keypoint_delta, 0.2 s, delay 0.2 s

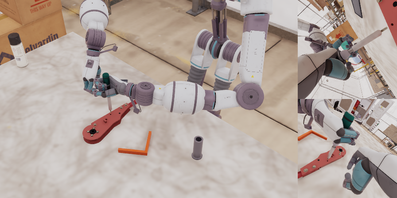R -295 1087 1306, 0 100 0, -34 0 -94, 5, tips 24 40 133, 27 76 135, 9 55 93. L -288 987 1190, -96 -3 -29, 29 6 -96, 0, tips 47 -77 128, 30 -52 80, 8 -50 80. Base. Camera 1970, -2 66 75, 100 3 0

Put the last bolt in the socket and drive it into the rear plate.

R500500500502500504499500496t500500500i500500500m500500500 L497504502500501500500501500t499497498i502493493m500499499 B500500500
